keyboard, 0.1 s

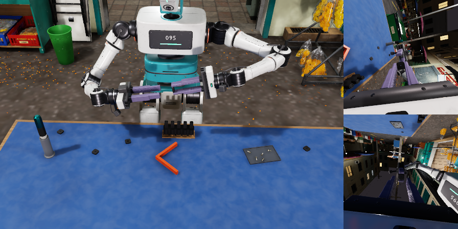R -53 783 1099, 99 -15 -2, 2 -5 100, 41. L 21 765 1101, -97 23 3, -23 -97 7, 27. Base. Camera 1082, 1 64 77, 100 -1 0

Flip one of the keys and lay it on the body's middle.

R> a1 f23 i5 q3 j3 L> d3 f15 w4 k7 e2 l6 x27
